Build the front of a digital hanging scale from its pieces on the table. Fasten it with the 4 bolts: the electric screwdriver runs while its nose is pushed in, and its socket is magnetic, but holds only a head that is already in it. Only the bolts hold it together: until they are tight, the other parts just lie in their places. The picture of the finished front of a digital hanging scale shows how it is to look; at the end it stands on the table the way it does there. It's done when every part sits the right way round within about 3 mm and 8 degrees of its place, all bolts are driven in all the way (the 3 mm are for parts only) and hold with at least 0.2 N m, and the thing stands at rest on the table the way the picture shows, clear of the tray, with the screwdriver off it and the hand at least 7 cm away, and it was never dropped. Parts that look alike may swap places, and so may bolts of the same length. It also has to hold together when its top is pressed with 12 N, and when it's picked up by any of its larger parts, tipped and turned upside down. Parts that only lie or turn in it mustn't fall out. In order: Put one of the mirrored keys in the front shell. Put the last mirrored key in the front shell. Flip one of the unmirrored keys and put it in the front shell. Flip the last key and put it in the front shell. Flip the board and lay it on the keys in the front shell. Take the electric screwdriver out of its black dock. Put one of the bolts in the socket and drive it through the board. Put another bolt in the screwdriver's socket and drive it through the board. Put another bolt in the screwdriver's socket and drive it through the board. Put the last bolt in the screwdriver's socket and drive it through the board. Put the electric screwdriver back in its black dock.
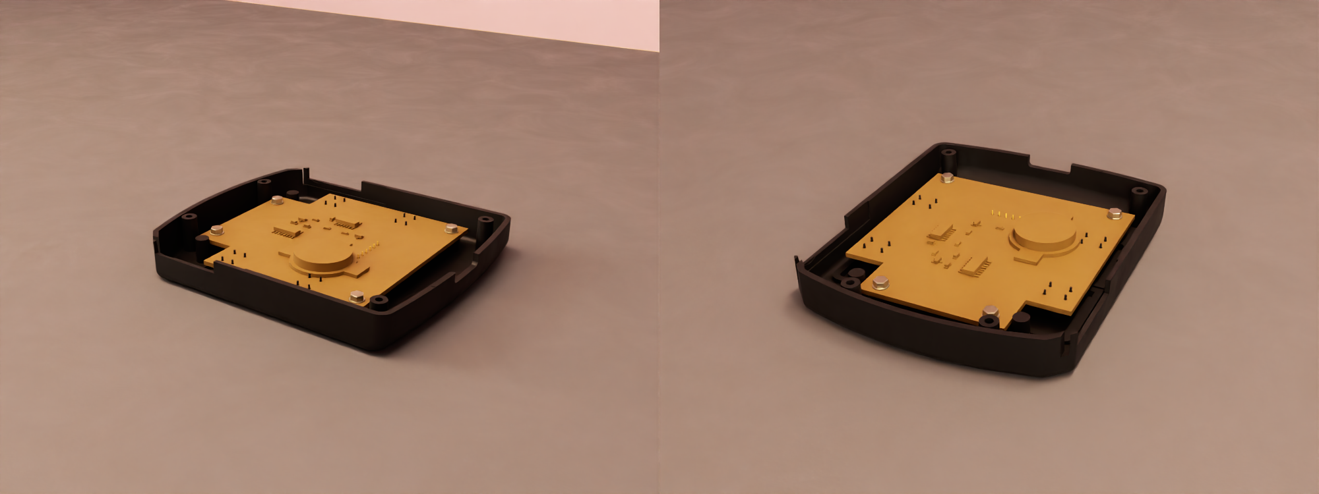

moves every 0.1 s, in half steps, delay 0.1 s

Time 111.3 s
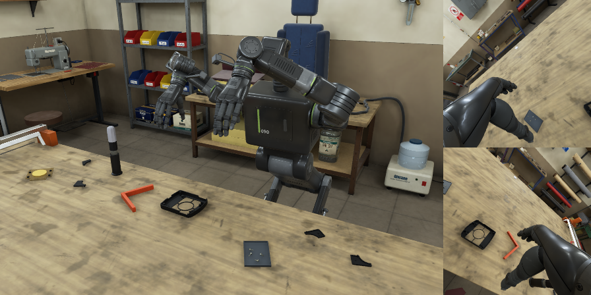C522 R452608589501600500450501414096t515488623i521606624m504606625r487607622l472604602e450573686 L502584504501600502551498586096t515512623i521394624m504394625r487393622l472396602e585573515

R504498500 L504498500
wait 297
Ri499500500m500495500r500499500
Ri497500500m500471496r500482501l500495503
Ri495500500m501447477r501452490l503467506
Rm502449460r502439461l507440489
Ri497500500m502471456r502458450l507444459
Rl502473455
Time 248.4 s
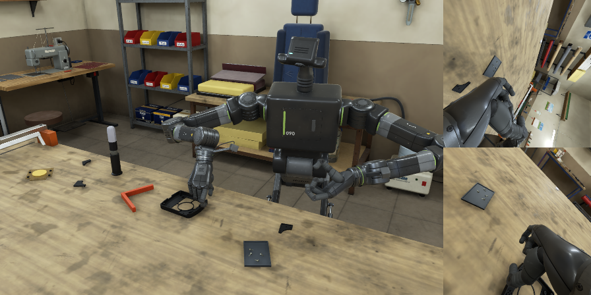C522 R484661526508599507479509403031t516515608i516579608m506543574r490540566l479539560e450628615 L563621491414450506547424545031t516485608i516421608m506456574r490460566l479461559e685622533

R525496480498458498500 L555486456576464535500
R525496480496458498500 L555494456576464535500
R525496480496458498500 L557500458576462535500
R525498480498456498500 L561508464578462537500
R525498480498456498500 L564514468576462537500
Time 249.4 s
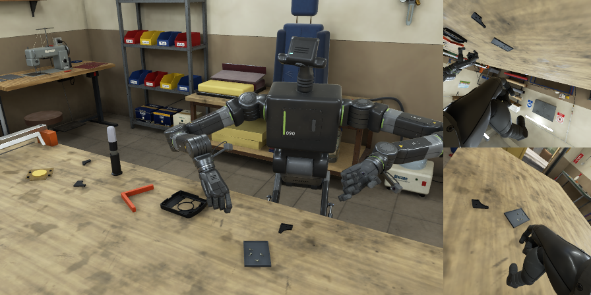C522 R496661515506599510550505414031t516515608i516579608m506543574r490540566l479539560e454632602 L592624471476480405584446490031t516485608i516421608m506456574r490460566l479461559e695613540

R525504480500456498500 L556530504574460537500
R524506478500456496500 L555534512576460537500
R521504479500456496500 L555534516576460537500
R521504481500458496500 L551534523576460535500
R521506481500456498500 L546534529576458535500
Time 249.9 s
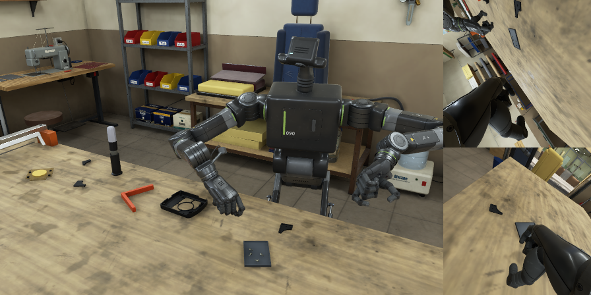C522 R502663509505599512578503438031t516515608i516579608m506543574r490540566l479539560e460634590 L606634471506539408598480498031t516485608i516421608m506456574r490460566l479461559e699610544

R521508481500456498500 L540530537576458533500
R521510481500458498500 L535526540576460533500
R519510483500460498500 L533520548578460531500e509488513
R517510487502466498500 L527518550572464529500
R510506495502478498500 L516510535549476517500
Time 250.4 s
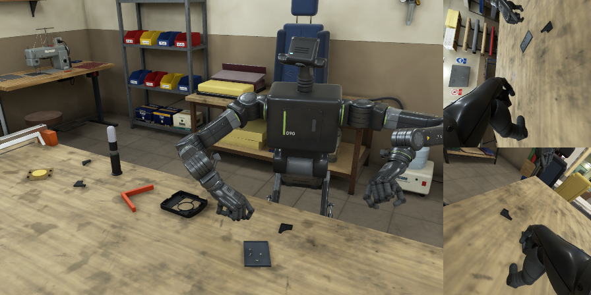C522 R507665504503599514595502469031t516515608i516579608m506543574r490540566l479539560e468634578 L617643481512588454596500526031t516485608i516421608m506456574r490460566l479461559e701609548

hold
hold
hold
hold
hold
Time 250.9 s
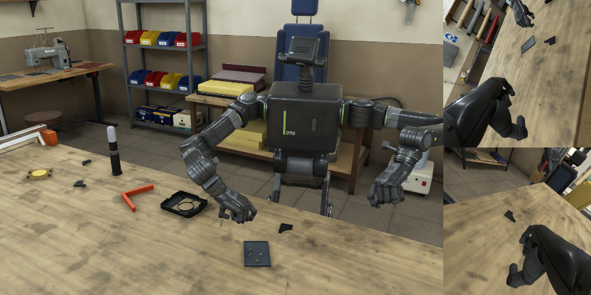C522 R508666504502599515598501478031t516515608i516579608m506543574r490540566l479539560e471634574 L619645485509596475593501537031t516485608i516421608m506456574r490460566l479461559e702608548

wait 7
L500498504502498502500
R502502500500492500500 L503502516520490507500
R504506496500484500500 L506504530537482513500
R506508496500482500500 L508504533541482515500
R504504496500488500500 L506502526531486512500
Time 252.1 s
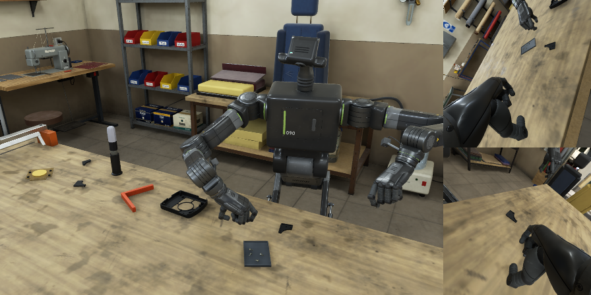C522 R509667503501599516599501484031t516515608i516579608m506543574r490540566l479539560e473633573 L619646489505599490590500543031t516485608i516421608m506456574r490460566l479461559e702608549

R502500500500494500500 L503500516518492505500
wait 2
R498498502 L498498502500500500500
hold
L500498502
hold
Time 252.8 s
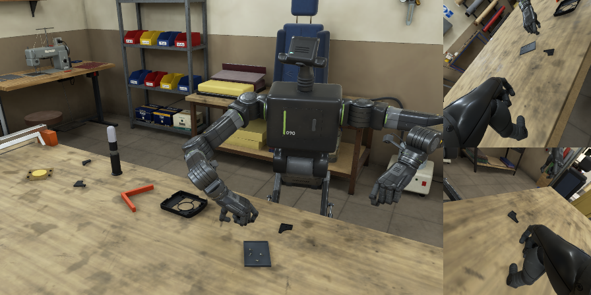C522 R509668503501599516599501488031t516515608i516579608m506543574r490540566l479539560e475633571 L620646492501600501588498548031t516485608i516421608m506456574r490460566l479461559e703608549

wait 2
B499499502
B497496511
B493490524
B489483539
B485477553
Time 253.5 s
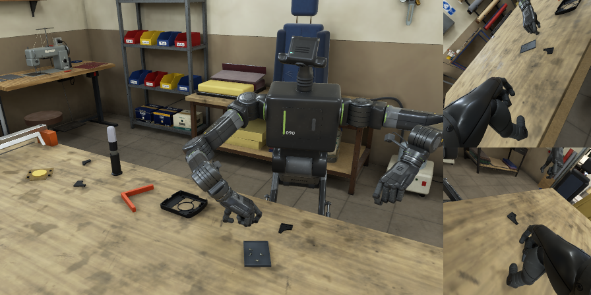C522 R513668501500599516600501493031t516515608i516579608m506543574r490540566l479539560e475633569 L624646495501600502586498552031t516485608i516421608m506456574r490460566l479461559e704608555

B483472564
B481469571
B480466576
B480465579
B480466577
